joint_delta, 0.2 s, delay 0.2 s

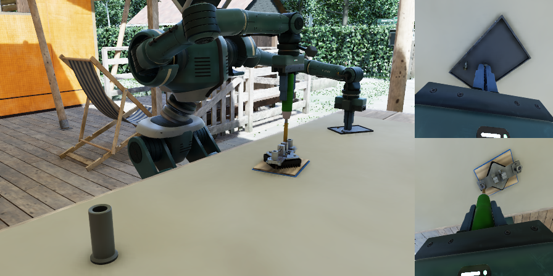R joints 109 15 -95 94 -72 89 78, 420 -2 199, 1 -1 -100, 0 -100 1, 32. L joints 49 74 -55 90 -101 86 104, 429 472 15, 0 0 -100, 100 1 0, 3. Torso joints 292. Base. Camera 1005 -1003 379, -65 71 -26, 74 67 -1

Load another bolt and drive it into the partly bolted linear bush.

R497500498500496497500468 L499499499498500500499497 B500500500
